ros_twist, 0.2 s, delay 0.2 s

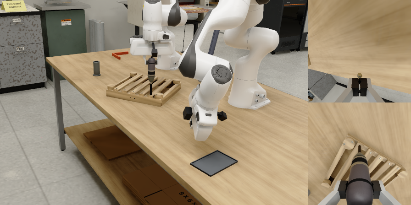R 481 154 219, 0 1 -100, 92 -40 0, 35. L 558 591 97, -5 -50 -86, 39 79 -48, 2. Camera 1286 1488 658, -49 -79 -38, -86 52 3

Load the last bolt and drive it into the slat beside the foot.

right_twist: {linear: {x: 0.000, y: 0.000, z: 0.000}, angular: {x: 0.00, y: 0.00, z: 0.00}}
right_gripper: {position: 0.000}
left_twist: {linear: {x: -0.073, y: -0.216, z: 0.042}, angular: {x: -0.66, y: 1.03, z: 0.96}}
left_gripper: {position: 0.000}
